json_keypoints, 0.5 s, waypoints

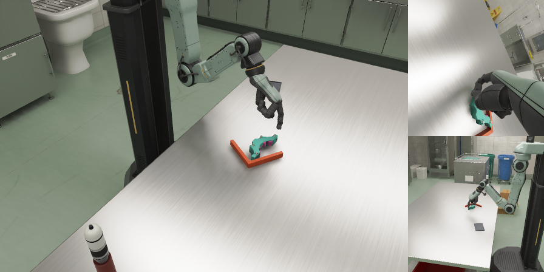R 459 -170 830, -18 -36 -92, 97 8 -22, 0, tips 41 93 114, 37 132 145, 7 49 77, -13 45 70. Base. Camera 694 -1130 1542, -33 71 -63, 91 41 -1
{"arm": {"points": [480.3, -127.4, 940.4, 449.2, -170.9, 832.5, 468.6, -169.2, 828.1], "thumb": [41.1, 92.7, 113.6], "index": [36.5, 131.7, 145.0], "middle": [7.0, 48.7, 77.0], "ring": [-13.2, 45.3, 70.4]}, "base": [0.0, 0.0, 0.000]}

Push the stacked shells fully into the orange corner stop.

{"arm": {"points": [483.4, -124.8, 937.3, 452.4, -168.3, 829.4, 471.9, -166.7, 825.0], "thumb": [41.2, 92.8, 113.5], "index": [37.0, 131.6, 145.0], "middle": [7.0, 48.6, 77.0]}}
